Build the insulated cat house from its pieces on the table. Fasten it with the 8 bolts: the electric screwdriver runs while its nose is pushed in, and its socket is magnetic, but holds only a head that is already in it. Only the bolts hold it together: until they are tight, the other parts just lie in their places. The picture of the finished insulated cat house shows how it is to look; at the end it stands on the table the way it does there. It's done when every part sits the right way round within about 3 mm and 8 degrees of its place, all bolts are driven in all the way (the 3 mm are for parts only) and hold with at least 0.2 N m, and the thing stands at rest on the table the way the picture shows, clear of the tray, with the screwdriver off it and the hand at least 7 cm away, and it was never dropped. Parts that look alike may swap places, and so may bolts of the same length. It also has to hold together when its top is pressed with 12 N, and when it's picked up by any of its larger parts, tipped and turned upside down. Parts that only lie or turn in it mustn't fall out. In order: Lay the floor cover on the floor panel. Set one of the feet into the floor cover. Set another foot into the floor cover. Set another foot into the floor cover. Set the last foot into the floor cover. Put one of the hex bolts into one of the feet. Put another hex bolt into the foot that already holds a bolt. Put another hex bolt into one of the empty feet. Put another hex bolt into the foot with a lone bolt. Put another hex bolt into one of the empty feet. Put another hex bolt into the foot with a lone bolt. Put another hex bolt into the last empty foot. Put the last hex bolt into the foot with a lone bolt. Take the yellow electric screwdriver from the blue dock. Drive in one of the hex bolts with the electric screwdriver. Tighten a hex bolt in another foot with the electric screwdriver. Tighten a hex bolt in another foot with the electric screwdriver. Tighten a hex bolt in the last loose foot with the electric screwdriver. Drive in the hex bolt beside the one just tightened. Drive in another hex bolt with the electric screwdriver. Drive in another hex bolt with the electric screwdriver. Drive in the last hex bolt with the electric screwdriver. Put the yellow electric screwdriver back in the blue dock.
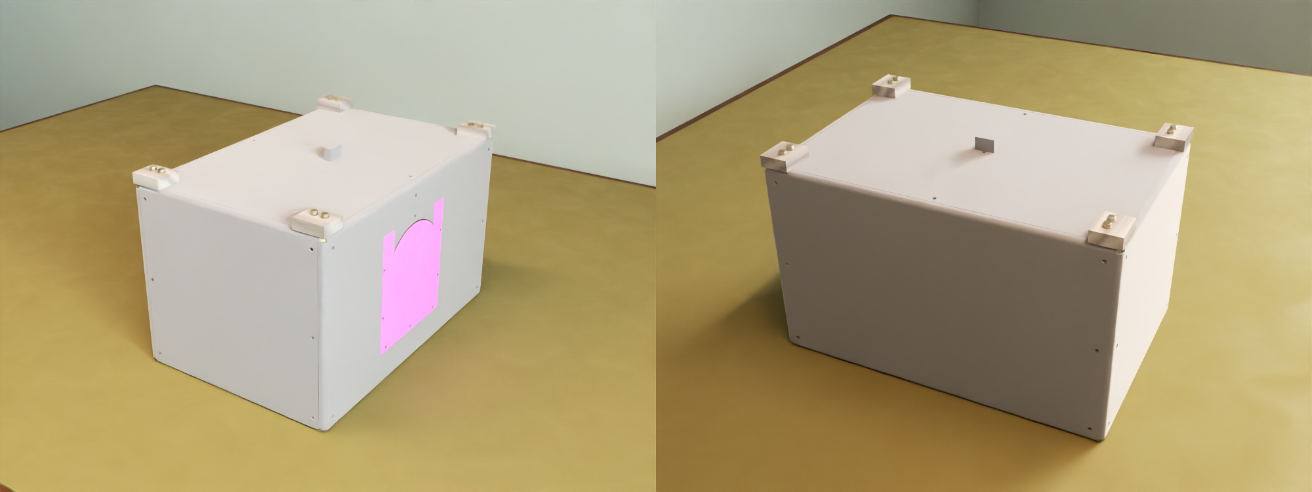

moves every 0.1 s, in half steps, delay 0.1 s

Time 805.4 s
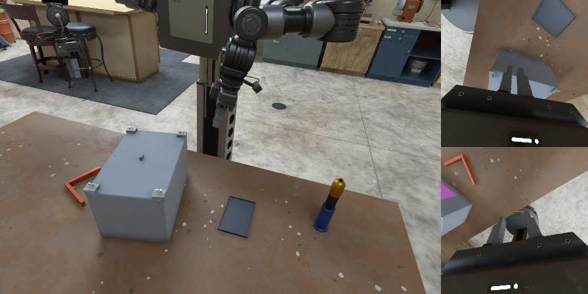C536 R357605500513597480427522564039e329525570 L500604417477597501501502400012e576529427

hold
hold
hold
hold
hold
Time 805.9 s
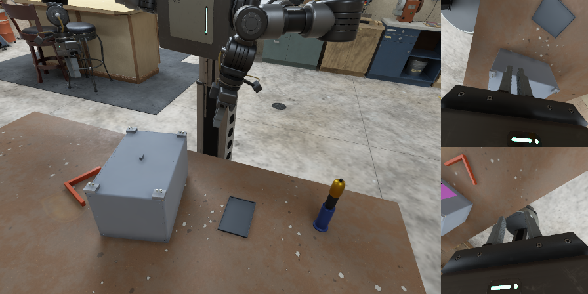C536 R357605500513597480427522564039e329525570 L500604417477597501501502400012e575529427

hold
R500492500 L500492500
R500476500e500476500 L500476500e500476500
R500458500e500458500 L500458500e500458500
R500446500e498444499 L499446502e500444500
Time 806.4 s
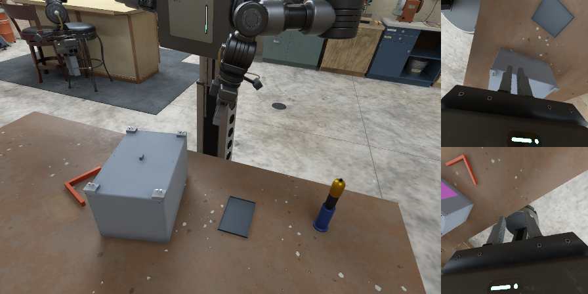C536 R357600500513597480427523564039e330521570 L500599417477597501501502400012e575524427

R500444503e498442499 L502444501e500442500
R500444500e498442499 L502444501e500442500
R500450500e498450499 L500450500e501450498
R500464500e497462497 L500464500
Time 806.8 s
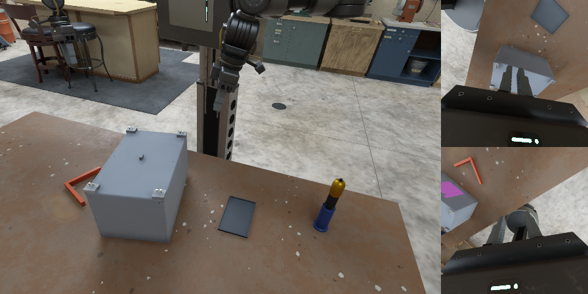C536 R357589500513597480427522564039e330509570 L500588417477597501501502400012e575513428

R500480500 L500480500
hold
L500500500
hold
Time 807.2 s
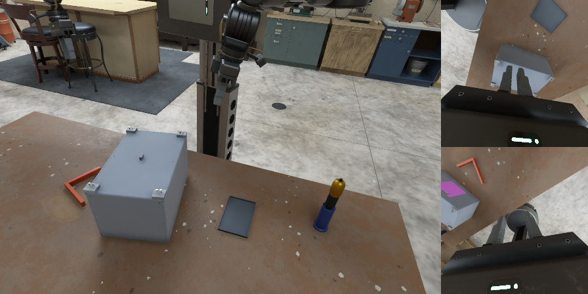C536 R357586500513597480427522564039e330507570 L500586417477597501501502400012e575510427

hold
hold
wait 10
L501500498500500500504
L506500492502494501500
